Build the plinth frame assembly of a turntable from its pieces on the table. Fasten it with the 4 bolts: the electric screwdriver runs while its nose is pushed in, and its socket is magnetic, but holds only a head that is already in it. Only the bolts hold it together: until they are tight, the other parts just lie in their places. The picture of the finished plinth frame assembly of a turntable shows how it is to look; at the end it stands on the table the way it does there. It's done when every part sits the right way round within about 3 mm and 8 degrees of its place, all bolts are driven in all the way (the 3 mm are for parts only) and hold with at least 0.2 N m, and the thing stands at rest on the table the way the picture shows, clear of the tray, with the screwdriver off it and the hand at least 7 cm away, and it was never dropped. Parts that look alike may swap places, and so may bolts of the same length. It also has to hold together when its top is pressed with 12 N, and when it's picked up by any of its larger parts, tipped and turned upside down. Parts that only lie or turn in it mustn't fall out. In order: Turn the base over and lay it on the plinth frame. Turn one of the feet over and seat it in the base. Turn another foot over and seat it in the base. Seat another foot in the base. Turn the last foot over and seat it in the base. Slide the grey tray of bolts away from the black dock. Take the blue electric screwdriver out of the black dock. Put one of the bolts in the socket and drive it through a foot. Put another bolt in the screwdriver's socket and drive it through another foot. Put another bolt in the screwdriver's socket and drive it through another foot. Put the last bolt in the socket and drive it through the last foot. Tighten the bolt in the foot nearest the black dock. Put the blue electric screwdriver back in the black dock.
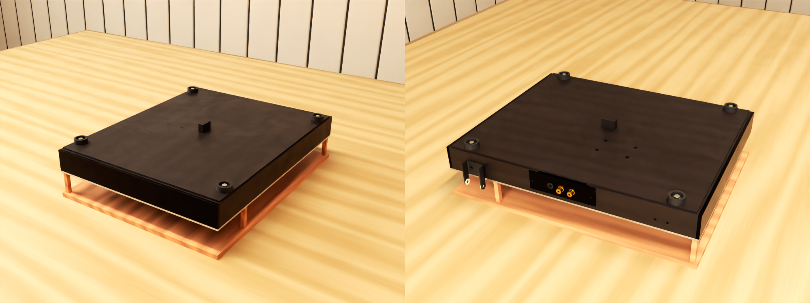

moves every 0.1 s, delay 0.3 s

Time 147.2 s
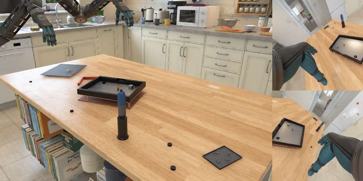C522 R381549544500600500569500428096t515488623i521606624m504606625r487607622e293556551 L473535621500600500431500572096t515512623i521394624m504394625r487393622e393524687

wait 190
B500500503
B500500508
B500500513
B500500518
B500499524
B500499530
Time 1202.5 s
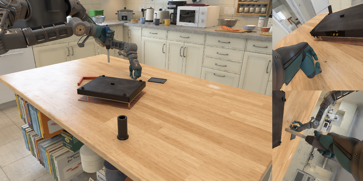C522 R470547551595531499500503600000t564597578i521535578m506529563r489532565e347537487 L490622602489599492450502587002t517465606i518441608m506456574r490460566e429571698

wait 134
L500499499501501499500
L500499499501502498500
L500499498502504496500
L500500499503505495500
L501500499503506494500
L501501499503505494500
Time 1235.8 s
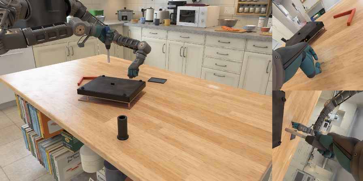C522 R470547551595531499500503600000t564597578i521535578m506529563r489532565e347537487 L490622607499600499559501580001t517465606i518440608m506457574r490460566e444561684

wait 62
L500499500499498500500
L500499500499496500500
L499498501499493500500
L499497500500489501500
L499497501499485501500
L499496501499482501500
L498496502499480501500
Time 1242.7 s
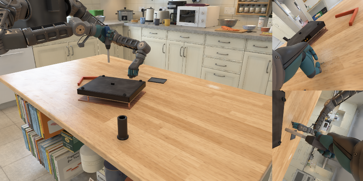C522 R470547551595531499500503600000t564597578i521535578m506529563r489532565e347537487 L490622607499600498555502583001t517465606i518440608m506457574r490460566e443562686

L499496502499480501500
L499497502499480501500
L499496502499480501500
L499497502499480501500
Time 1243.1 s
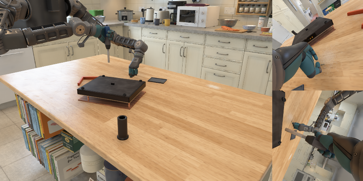C522 R470547551595531499500503600000t564597578i521535578m506529563r489532565e347537487 L489620608498600497533504594001t517465606i518440608m506457574r490460566e439564693

L499497502499480501500
L499498502499480500500
L499499501499480500500
L499500501498481501500
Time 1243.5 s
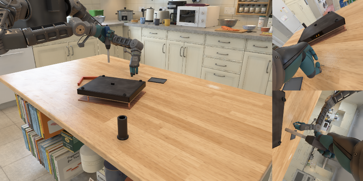C522 R470547551595531499500503600000t564597578i521535578m506529563r489532565e347537487 L489619609498600495506505600001t517465606i518440608m506457574r490460566e435565701

L500499501498481501500
L499500501499480501500
L498500501499480501500
L498500501499480501500
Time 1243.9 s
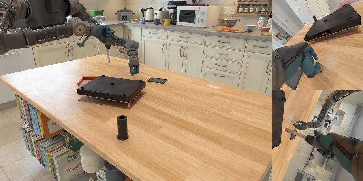C522 R470547551595531499500503600000t564597578i521535578m506529563r489532565e347537487 L488618609498600493478506597001t517465606i518440608m506457574r490460566e430566706

L499501501499480501500
L499501501499480501500
L499500502499480501500
L499499501499480501500
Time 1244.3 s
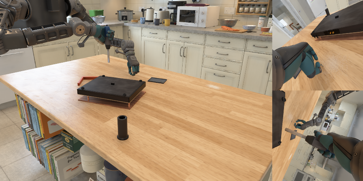C522 R470547551595531499500503600000t564597578i521535578m506529563r489532565e347537487 L488618610499600491451507587001t517465606i518440608m506457574r490460566e425568709

L499499501499480501500
L498500501500480501500
L498500501500480500500
L499499501499480500500
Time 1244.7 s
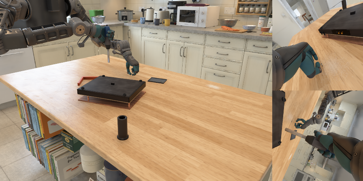C522 R470547551595531499500503600000t564597578i521535578m506529563r489532565e347537487 L487618610500599489429508570001t517465606i518440608m506457574r490460566e419573707

L498500501499480501500
L499500501499480501500
L499500501500481501500
L499500501500481501500
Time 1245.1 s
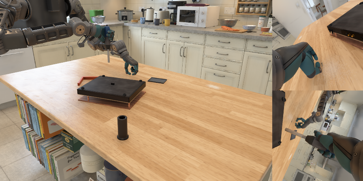C522 R470547551595531499500503600000t564597578i521535578m506529563r489532565e347537487 L487618611502599488412508547001t517465606i518440608m506457574r490460566e412579702

L498501502500480501500
L498502502499480501500
L498503501499480500500e490507482
L499503501500480500500
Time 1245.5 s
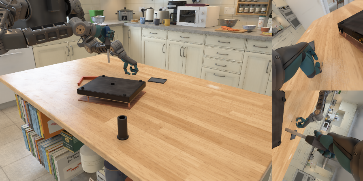C522 R470547551595531499500503600000t564597578i521535578m506529563r489532565e347537487 L486618611504599488402506521001t517465606i518440608m506457574r490460566e406584695

L499502501500480501500
L499502501499480501500
L499504501499480501500e498502482
L499504501499481501500e508499489
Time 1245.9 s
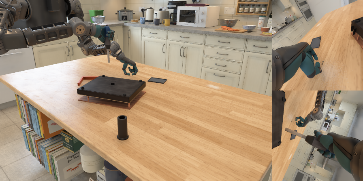C522 R470547551595531499500503600000t564597578i521535578m506529563r489532565e347537487 L486619612506599488400506492001t517465606i518440608m506457574r490460566e401587687

L500504501500481501500e516497495
L500504501500482501500e513497493
L499503501500484501500e510498491
L499502500499488501500e508498493
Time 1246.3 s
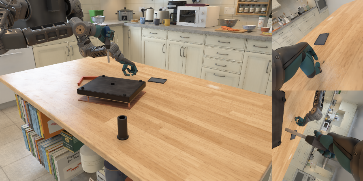C522 R470547551595531499500503600000t564597578i521535578m506529563r489532565e347537487 L485620612508599488406503465001t517465606i518440608m506457574r490460566e401588680

L499502500500492500500e508498497
L501500501500495500500
hold
hold
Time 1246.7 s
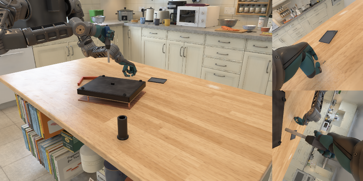C522 R470547551595531499500503600000t564597578i521535578m506529563r489532565e347537487 L485622613509599490417502445001t517465606i518440608m506457574r490460566e405587677

hold
hold
hold
hold
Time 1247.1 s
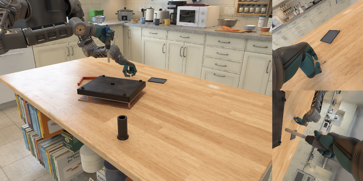C522 R470547551595531499500503600000t564597578i521535578m506529563r489532565e347537487 L485622613510599490419502441001t517465606i518440608m506457574r490460566e406587677

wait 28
L500501499
L501502499
L502502498
L503503497
L503504497
L502505496
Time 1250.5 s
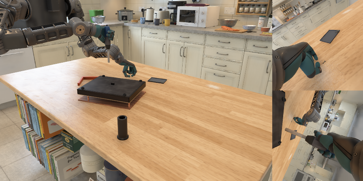C522 R470547551595531499500503600000t564597578i521535578m506529563r489532565e347537487 L485622613510599490419502441001t517465606i518440608m506457574r490460566e406587677

L502505496e506498500
L502504495e510497502
L503504496
L502504497e507497502
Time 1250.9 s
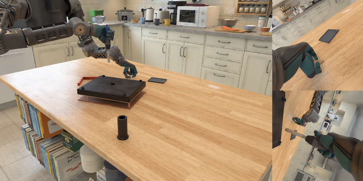C522 R470547551595531499500503600000t564597578i521535578m506529563r489532565e347537487 L486624612510599490419502441001t517465606i518440608m506457574r490460566e407587675

L501504497
L501504499
L501504499
L501503499
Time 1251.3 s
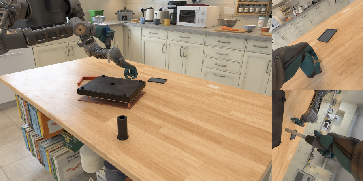C522 R470547551595531499500503600000t564597578i521535578m506529563r489532565e347537487 L487626610510599490419502441001t517465606i518440608m506457574r490460566e410585676

L500503499
L500503500
L500504500
L500503500
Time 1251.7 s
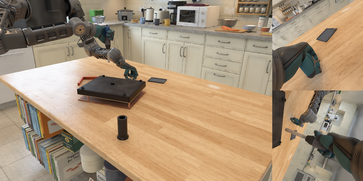C522 R470547551595531499500503600000t564597578i521535578m506529563r489532565e347537487 L487627610510599490419502441001t517465606i518440608m506457574r490460566e411585676

L500503500
L500503500
L500500500t500501501
hold
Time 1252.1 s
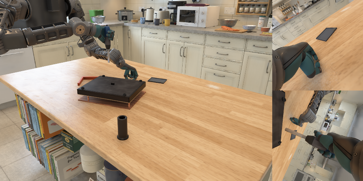C522 R470547551595531499500503600000t564597578i521535578m506529563r489532565e347537487 L487629610510599490419502441001t517465606i518440608m506457574r490460566e411585676

hold
hold
hold
Lt500501501
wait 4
L500502500t501502501
L500503500t501501501
L500504500t500498499i500502499r500500499
L500504500t501496498i501504498m500500497r500500497
L500504500t501493497i501506497
Lm500500497r500500497
L500503501t500497500m500500497r500500497
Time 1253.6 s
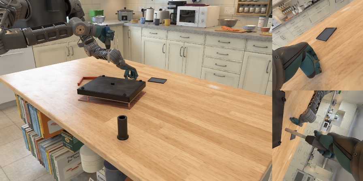C522 R470547551595531499500503600000t564597578i521535578m506529563r489532565e347537487 L487629610510599490419502441001t517465605i518441607m506457574r490460566e410585676

L500503501t500501502i500500501m500500497
L500504501m500500497r500500497
Lm500500497
L499505500t500502502i500499502m500499498r500499498
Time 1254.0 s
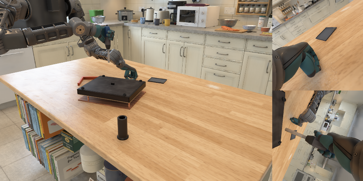C522 R470547551595531499500503600000t564597578i521535578m506529563r489532565e347537487 L487629610510599490419502441000t518459603i519445605m506457569r490460561e410585676

Lt500501502m500499500r500498500
Lt500500501i500500501
L499505500t500499501i500501501m500500499r500499499
L499504500t500498501
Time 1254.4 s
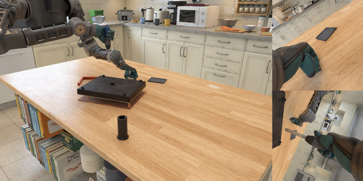C522 R470547551595531499500503600000t564597578i521535578m506529563r489532565e347537487 L487629610510599490419502441000t518460603i519446605m506456566r490459559e410585676

Li500502500
Lt500497500i500503500m500500499r500500499
Lt500496499i500504499m500499498r500499499
Lr500499498
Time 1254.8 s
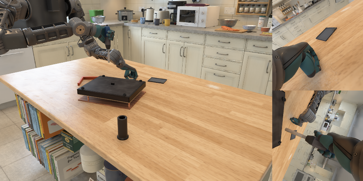C522 R470547551595531499500503600000t564597578i521535578m506529563r489532565e347537487 L487629610510599490419502441000t518460603i520446605m506456566r490458558e410585676

Lt500498500i500501500r500500499
Lt500499501m500501501r500501501
Lm500501503r500501503
Le460511469
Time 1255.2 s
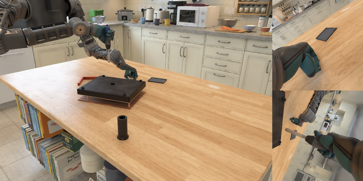C522 R470547551595531499500503600000t564597578i521535578m506529563r489532565e347537487 L488629610510599490419502441000t518459604i519446606m506455564r490457556e410585676

Lm500500502
L496506500
Lm500500501r500500501
L499504502i500503500
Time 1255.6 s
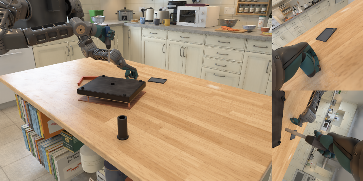C522 R471547551595531499500503600000t564597578i521535578m506529563r489532565e346537487 L488629610510599489419502441000t518459604i519446606m506456566r490458559e406587672

L498501501t500498500e504500504
L498497501t501497499i501503499m500500499r500500499
L499493501i501504499m500499498r500500498e508498507
L500490500t501496498i501504498e510497507
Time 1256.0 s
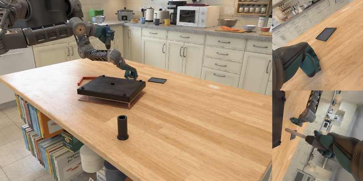C522 R470547551595531499500503600000t564597578i521535578m506529563r489532565e346537487 L488629609510599490419502441000t518459604i519446606m506456567r490458560e400588668

L502487499t500495498i500504498m500500498r500499498e511497507
L502489499t500494497i500505497
Li501505497m500500498
L500499500r500500499
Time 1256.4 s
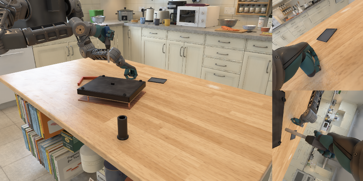C522 R470547551595531499500503600000t564597578i521535578m506529563r489532565e347537487 L487626610510599490419502441000t518459605i520446607m506455565r490458558e403587670

hold
hold
hold
hold
